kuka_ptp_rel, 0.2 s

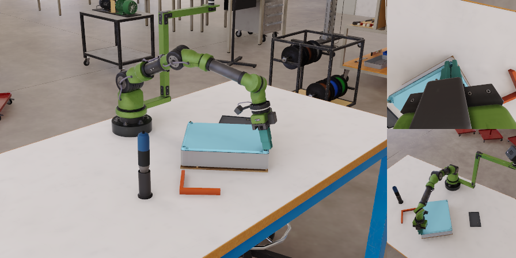R joints -2 58 15 47 -33 72 -27, 629 99 101, 25 6 -97, 34 -94 3, 6. Camera 1523 -1155 803, -65 65 -39, 71 71 0

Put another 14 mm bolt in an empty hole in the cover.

PTP_REL {A1 0.09, A2 -0.06, A3 0.03, A4 0.45, A5 0.11, A6 -0.47, A7 0.20}
GRIP(3.6)
